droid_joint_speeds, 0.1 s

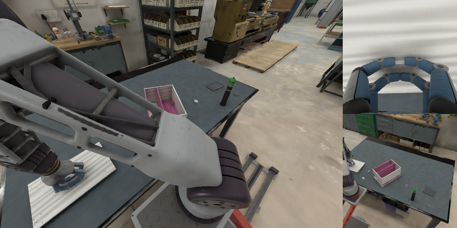R joints -43 46 106 0 27 129, 681 370 21, 0 0 -100, 7 -100 0, 12, tips 18 -14 130, 18 15 131, -18 6 130, -18 -6 130. Torso joints 405. Base. Camera 275 138 617, 53 -45 -72, -65 -76 0

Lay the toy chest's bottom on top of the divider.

[0.00, -0.07, 0.01, 0.00, 0.06, 0.00, 1.00, 0.000, 0.000, 0.000, 0.000, 0.000, 0.000, 0.000, 0.000, 0.000, 0.000, 0.000, 0.000, 0.000, 0.000, 0.000, 0.00]
